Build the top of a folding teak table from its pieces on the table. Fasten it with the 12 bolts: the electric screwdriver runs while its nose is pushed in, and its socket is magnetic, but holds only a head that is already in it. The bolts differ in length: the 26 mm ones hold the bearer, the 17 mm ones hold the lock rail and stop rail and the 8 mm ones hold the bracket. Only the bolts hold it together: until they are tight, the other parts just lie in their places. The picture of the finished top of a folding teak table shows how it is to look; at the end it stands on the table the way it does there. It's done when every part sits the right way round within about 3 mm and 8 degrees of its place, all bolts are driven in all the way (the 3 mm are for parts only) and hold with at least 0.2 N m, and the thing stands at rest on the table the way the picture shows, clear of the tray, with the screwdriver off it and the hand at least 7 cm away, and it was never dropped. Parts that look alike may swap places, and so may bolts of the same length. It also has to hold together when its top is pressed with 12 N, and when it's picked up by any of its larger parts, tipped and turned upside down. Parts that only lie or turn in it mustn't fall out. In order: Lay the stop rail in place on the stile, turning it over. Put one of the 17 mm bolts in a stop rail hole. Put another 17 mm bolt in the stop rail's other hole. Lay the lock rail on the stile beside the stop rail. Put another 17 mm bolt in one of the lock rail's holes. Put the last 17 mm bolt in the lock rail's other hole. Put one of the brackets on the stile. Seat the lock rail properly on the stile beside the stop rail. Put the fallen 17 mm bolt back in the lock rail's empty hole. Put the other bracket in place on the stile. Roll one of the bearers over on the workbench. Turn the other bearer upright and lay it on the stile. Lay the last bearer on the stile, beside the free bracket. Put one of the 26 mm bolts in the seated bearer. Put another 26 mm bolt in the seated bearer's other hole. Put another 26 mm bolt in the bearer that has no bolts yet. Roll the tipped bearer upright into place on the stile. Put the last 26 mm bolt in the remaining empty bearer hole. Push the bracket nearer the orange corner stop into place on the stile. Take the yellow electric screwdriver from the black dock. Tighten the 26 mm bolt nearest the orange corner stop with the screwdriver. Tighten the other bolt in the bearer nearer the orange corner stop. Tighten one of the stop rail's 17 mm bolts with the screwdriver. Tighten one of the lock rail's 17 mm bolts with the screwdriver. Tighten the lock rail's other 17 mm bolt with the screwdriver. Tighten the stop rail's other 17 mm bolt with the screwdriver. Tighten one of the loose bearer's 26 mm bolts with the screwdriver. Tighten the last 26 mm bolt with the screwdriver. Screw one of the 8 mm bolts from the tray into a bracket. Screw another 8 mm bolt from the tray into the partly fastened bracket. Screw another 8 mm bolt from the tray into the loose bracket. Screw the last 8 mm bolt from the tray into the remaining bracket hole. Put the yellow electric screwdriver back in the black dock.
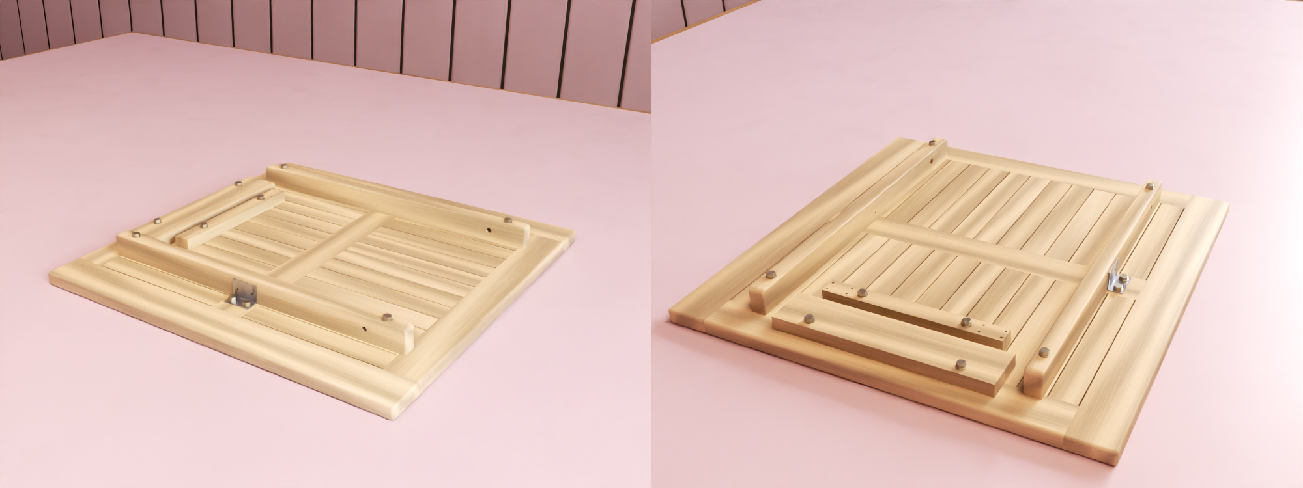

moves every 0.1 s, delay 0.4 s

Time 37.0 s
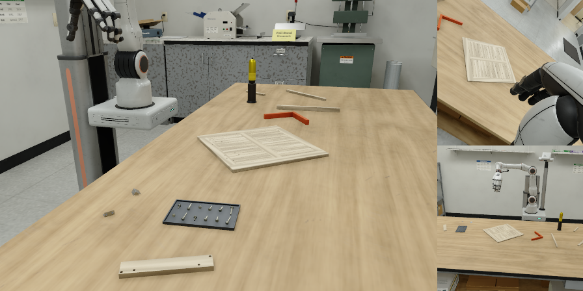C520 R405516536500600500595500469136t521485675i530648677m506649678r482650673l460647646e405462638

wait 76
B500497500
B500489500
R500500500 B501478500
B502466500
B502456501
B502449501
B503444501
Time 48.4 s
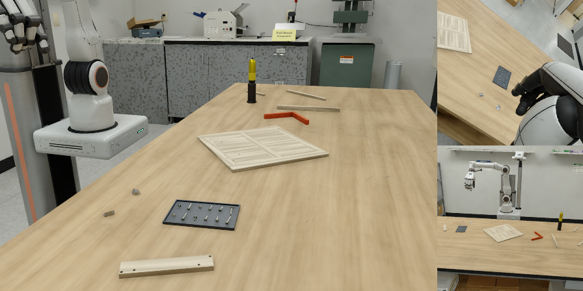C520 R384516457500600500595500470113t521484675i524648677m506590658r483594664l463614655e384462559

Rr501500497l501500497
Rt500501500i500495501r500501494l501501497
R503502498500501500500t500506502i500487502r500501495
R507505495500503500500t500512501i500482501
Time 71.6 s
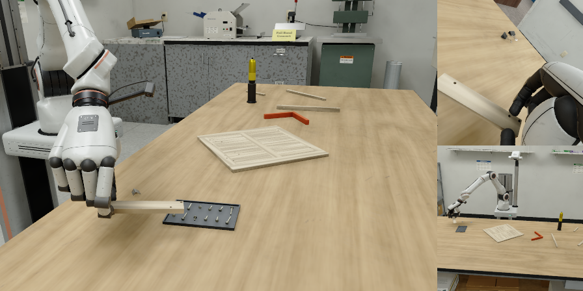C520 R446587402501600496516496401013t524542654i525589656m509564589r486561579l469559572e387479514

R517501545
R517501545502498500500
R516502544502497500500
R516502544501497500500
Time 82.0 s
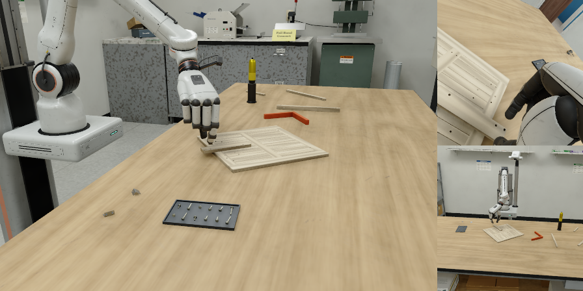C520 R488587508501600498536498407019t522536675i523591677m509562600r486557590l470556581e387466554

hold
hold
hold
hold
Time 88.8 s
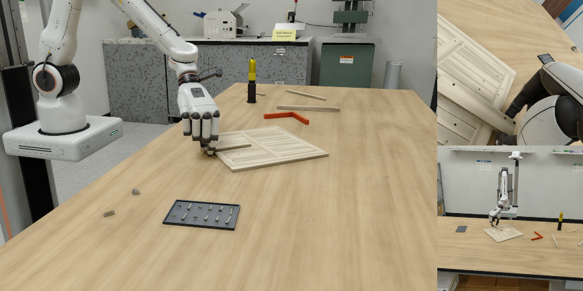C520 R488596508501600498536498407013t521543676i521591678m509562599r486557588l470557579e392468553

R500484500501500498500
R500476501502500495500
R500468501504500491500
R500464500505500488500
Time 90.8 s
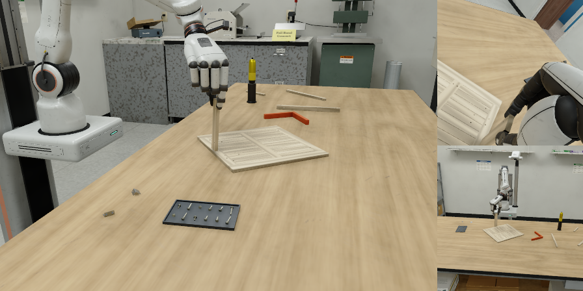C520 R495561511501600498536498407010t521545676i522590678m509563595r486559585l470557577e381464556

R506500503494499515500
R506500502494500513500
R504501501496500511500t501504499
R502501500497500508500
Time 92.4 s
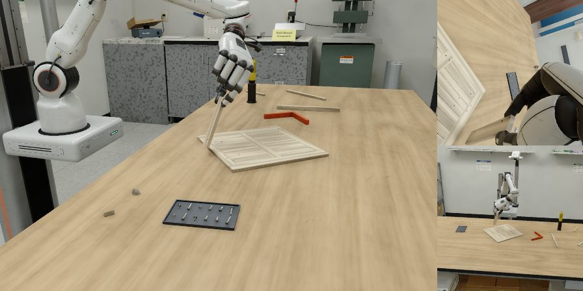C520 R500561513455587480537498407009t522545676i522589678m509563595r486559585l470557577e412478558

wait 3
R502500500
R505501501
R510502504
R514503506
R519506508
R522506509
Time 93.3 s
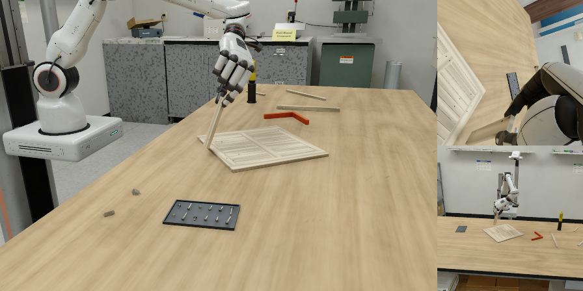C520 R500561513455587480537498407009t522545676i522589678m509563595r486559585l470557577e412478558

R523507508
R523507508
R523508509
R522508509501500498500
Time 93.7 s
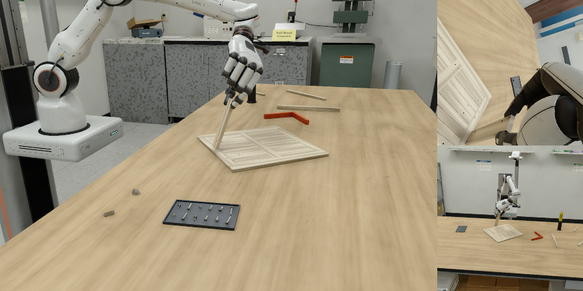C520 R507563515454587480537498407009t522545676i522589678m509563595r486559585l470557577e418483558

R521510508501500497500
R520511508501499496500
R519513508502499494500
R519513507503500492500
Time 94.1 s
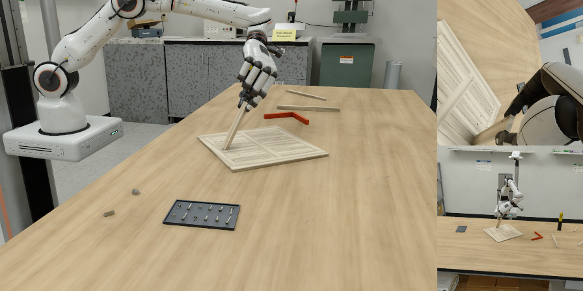C520 R519567520454587480536498407009t522545676i522589678m509563595r486559585l470557577e428492560

R517515506504500490500
R515517505505500489500t500503499
R512518504505500488500
R511519503505500486500
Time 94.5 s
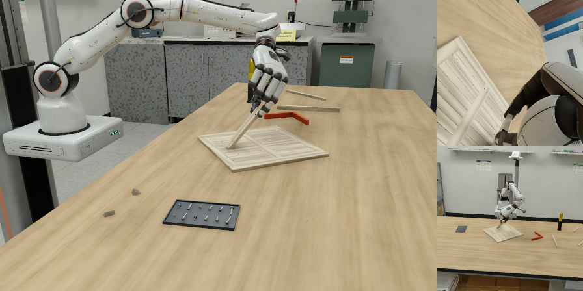C520 R528573524460590482537498407009t522545676i522589678m509563595r486559585l470557577e434500561

R509518503505500486500
R506516502505500487500
R503515501504500489500
R502513501504500490500
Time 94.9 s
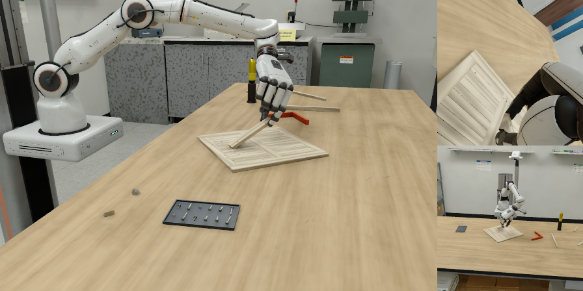C520 R536581526474596488536498407009t522546676i522589678m509563595r486559585l470557577e434500561

R501511501504500491500
R500509500503500492500
R500507500502500494500
R500504500
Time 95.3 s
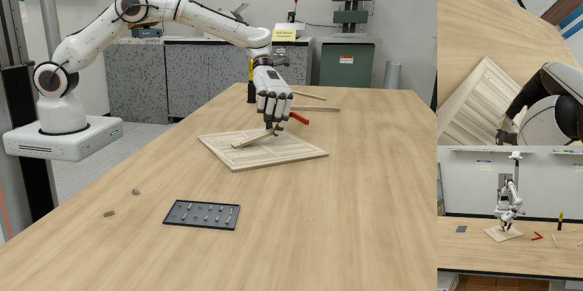C520 R540589528490599494536498407009t521546676i522589678m509563595r486559585l470557577e431495560

hold
R499500499500500499500
hold
hold
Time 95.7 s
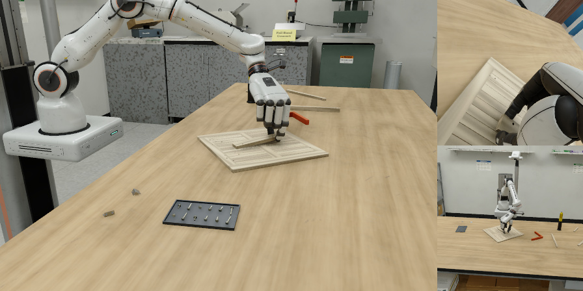C520 R541593528500600498536498407009t521546676i522589678m509563595r486559585l470557577e428492559

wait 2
Ri500497500
Rt500501500i500499500
Rt500499500i500501500
hold
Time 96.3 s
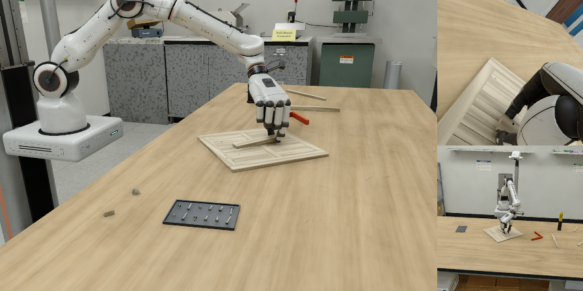C520 R541594528501600498536497407009t521546676i522589678m509563595r486559585l470557577e428492559

Rt500498500i500502500
Rt500497500i500503500
Rt500495500i500505500
Rt500491500i499507500m500499505r500500503l500499502
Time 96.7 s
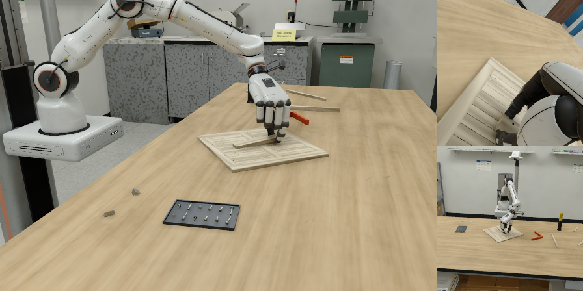C520 R542594528501600498536497407010t521545676i522590678m509563595r486559585l470557577e428492559

Rm500499507l500499505
Ri499504500m500499508l500499506
Rt500498500m500500505r500500503
Rm500500503r500500503
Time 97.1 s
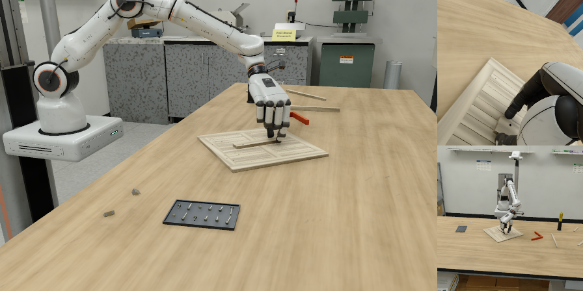C520 R542594528501600498536497407016t521541676i522594678m509563595r485559585l470557577e428492559

Rr500500503l500500501
Rm500500501r500500503l500500501
Rr500499502
hold
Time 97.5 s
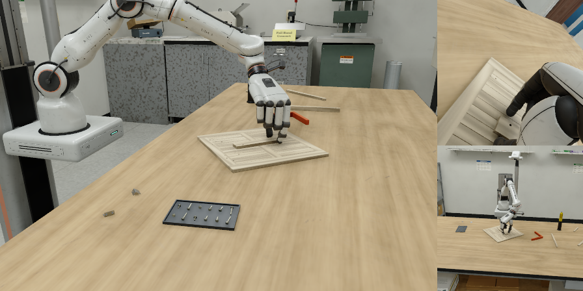C520 R542594528501600498536497407024t521535676i521599678m509561604r485559589l470556583e428492559

Rr500499501
hold
Rr500499501
R499494500
R499486500
R499480500
R498479500
R499484499
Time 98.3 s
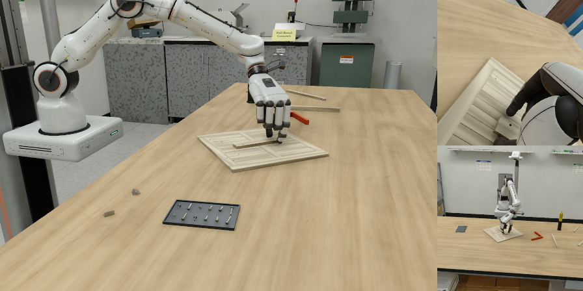C520 R541594528501600498536497407025t521534676i521599678m509561605r486557594l470556585e428492559

R499492499
hold
hold
hold
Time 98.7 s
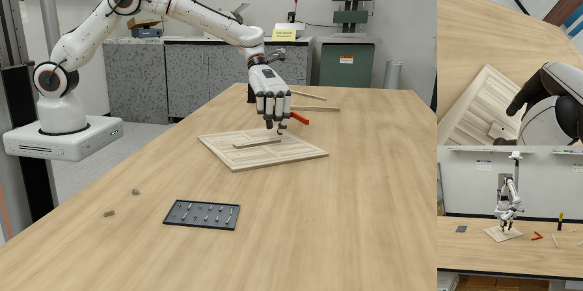C520 R541586528501600497536497407025t521534676i521599678m509561605r486557594l470556585e426490559

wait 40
Rt500496501i500505501
Rt500483503i499520503
Rt500467502i500534501
Rt501463500i501536499
Rt501467496i501530495
Rt500480496
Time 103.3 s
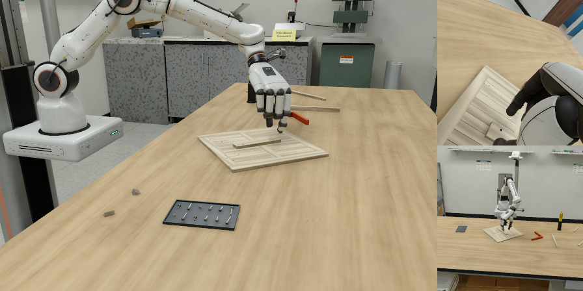C520 R541585528501600498536497407028t521532677i521602679m509561605r486557594l470556585e426489559

hold
hold
hold
hold
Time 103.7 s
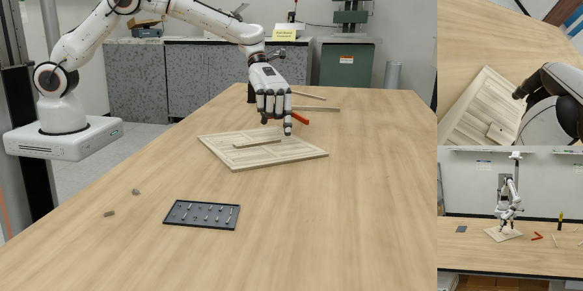C520 R541585528501600498536497407090t522491677i521643678m509561605r486557594l470556585e426489559

R496499499t500509502i500498501
R483498496t500515502i500492501
R471497493t500517501i500490500
R465496492500499499500t500512500i500490500
R465497492t500510499i500491499
R465497491499500500500t500512500i500489500
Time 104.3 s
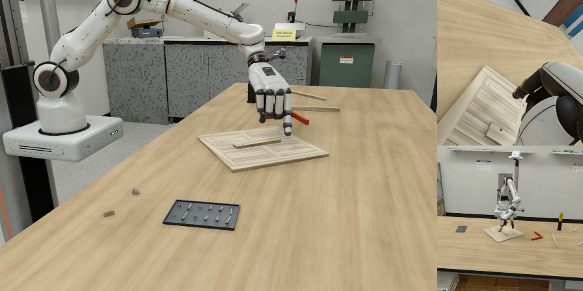C520 R541585528501600498536497407095t521486675i521644678m509561605r486557594l470556585e425489559

R469498492499500501500t500513500i500489500
R481498496t501512500i500488500
R493499499t500510496i500489497
Rt500509491i500489491
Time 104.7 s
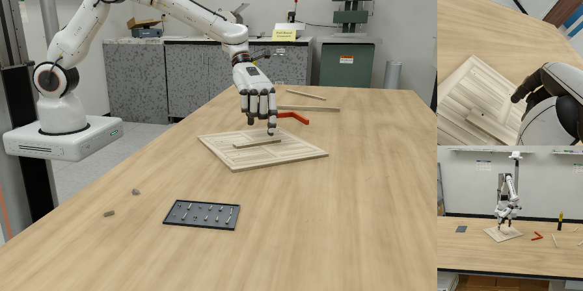C520 R529584526502600497537497407072t521503677i522632678m509561605r486557594l470556585e414479558

Rt500510484i501488482
Rt501507486i502489482
Rt501503492i501497491
Rt502504493i501497495
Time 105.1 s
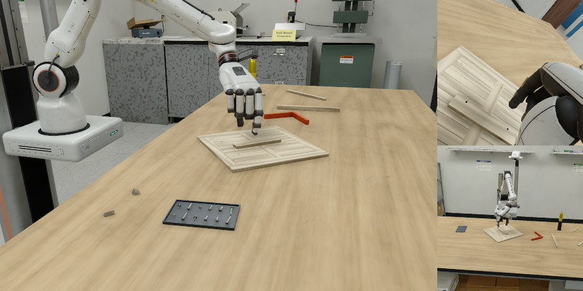C520 R519584523502600496537496407047t522520676i522615678m509561605r486557594l470556585e408475558

R499499499t501503497
Rt501502498
Rt501501499
Rt500501498
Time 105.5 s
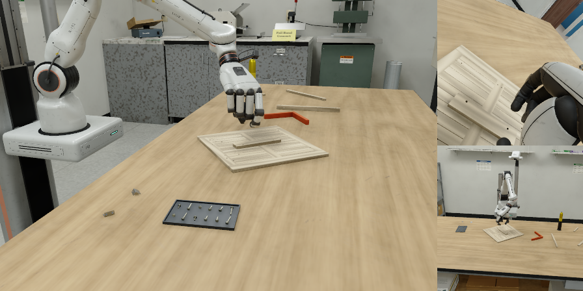C520 R519584523501600496537496407030t523530660i523601658m509561605r486557594l470556585e408475558

hold
hold
hold
hold
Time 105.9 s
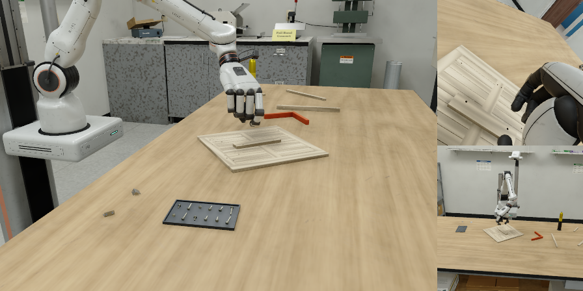C520 R519584523501600496537496407026t524533656i524599656m509561605r486557594l470556585e408475558

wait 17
R502503499
R508511498
R513519497
R515521497500501499500
R511518497
R505515498
R501512499
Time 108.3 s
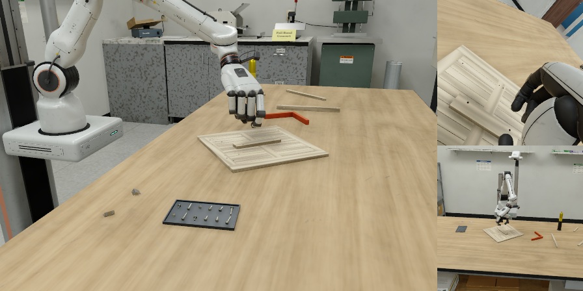C520 R521586523501600496537496407026t524534655i524599656m509561605r486557594l470556585e410477557

R500511500
R499509500
hold
hold
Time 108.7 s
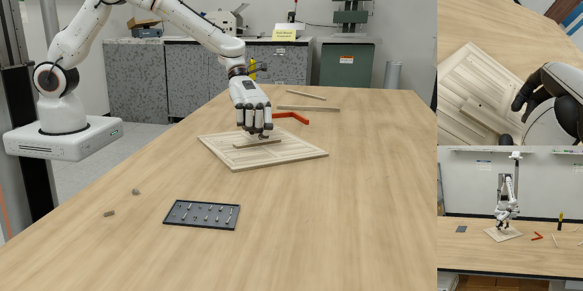C520 R526595522501600497536496407026t524534655i524599656m509561605r486557594l470556585e417482557

hold
hold
hold
R499500499
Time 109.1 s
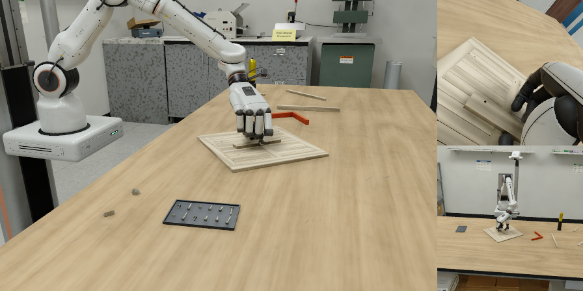C520 R526599522502600496536496407026t524534655i524599656m509561605r486557594l470556585e419483557

hold
R499501500
R499502500
R499502500
R499502499
R499502499
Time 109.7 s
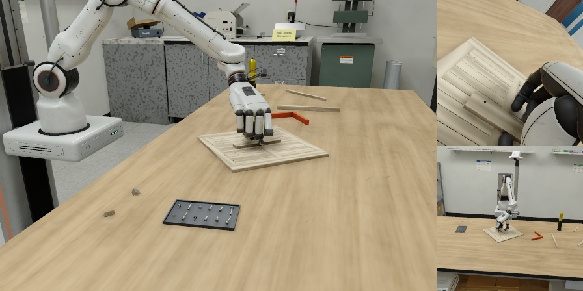C520 R526599522502600496536496407026t524534655i524599656m509561605r486557594l470556585e419483557

R499502499
R499499500
hold
hold
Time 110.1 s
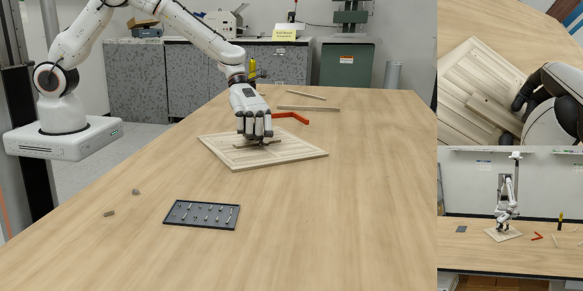C520 R526600522502600496536496407026t524534655i524599656m509561605r486557594l470556585e419484557

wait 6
R499499499
hold
Rt500504500i500497500
Rt500506500i500496500
Ri500496500
Ri501496500
Rt501502500i501496500
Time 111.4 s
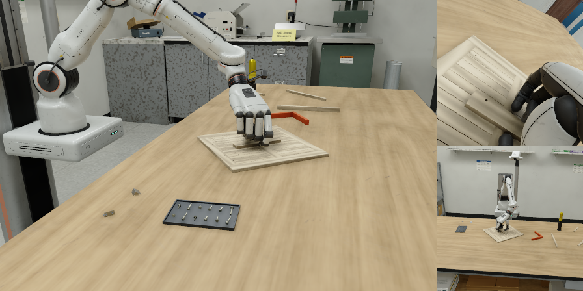C520 R526600522502600496536496407026t524534654i524599656m509561605r486557594l470556585e419484557

Ri501496500
Rt500502500i500496500
Rt500502500i500496500
Rt500503500i500496500
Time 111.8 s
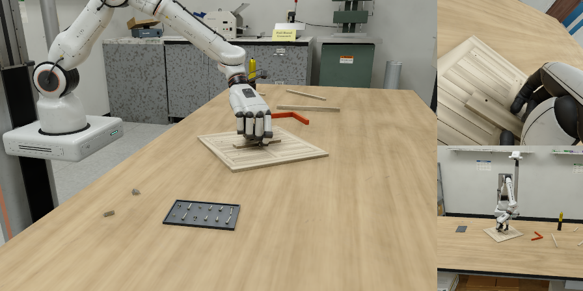C520 R526600522502600496536496407018t524539654i524595656m509561605r486557594l470556585e419484557

Rt500503500i500499500
Rt500500499i500499499
Rt501503498i501496498m500500497r500501496l500500497
R499500499t500506497i501492497m500500495r500500496l501500496
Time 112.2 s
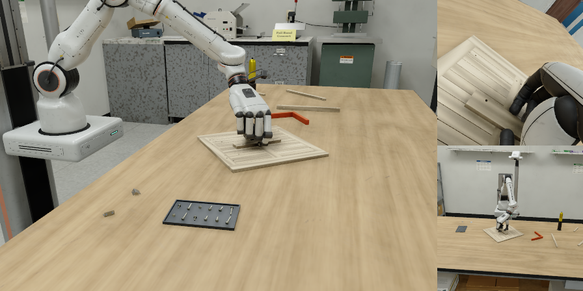C520 R526600522502600496536496407013t524542654i525590656m509561605r486557594l470556585e419484557

Rr500500496l501501496
Rt500508498i501492498m500500495r500500496l501501496
Rm500500496r500501496
Rm500500496r500501496l500501497
Rt501509497m500500496r500501496l500501497
Rm500500496r500501496l500501497
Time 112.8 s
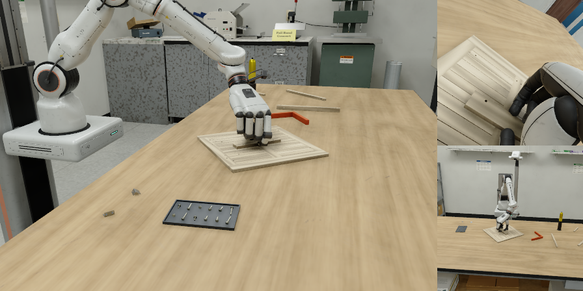C520 R526600522502600496536496407012t524542654i525588656m509561600r486557590l470556580e420484557

Rm500500496r500501496l500501497
Rm500501496r500501496l500501497
Rr500501497
Rm500502498r500502498l500501498
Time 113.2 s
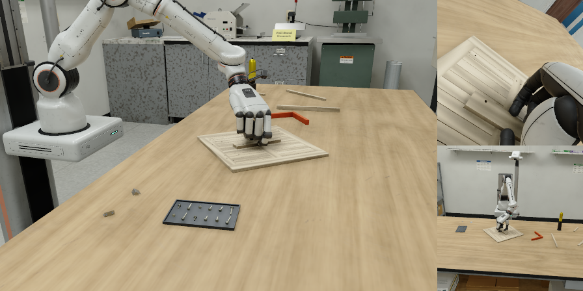C520 R526600522502600496536496407012t524542654i525588656m509562595r486558584l470558576e420484557

Rm500502498
hold
hold
hold
hold
